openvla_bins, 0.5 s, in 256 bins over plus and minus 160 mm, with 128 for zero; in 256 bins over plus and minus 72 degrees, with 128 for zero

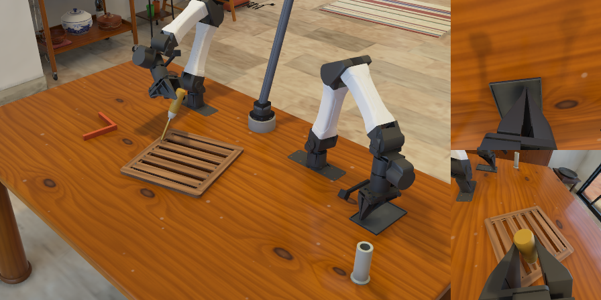R -154 -179 1856, 37 86 -36, -73 2 -69, 31. L 387 188 1573, 1 84 54, -38 -49 78, 1. Camera 1026, -2 -84 -54

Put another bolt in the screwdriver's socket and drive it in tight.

128 131 130 128 128 129 72 128 131 129 128 126 127 42
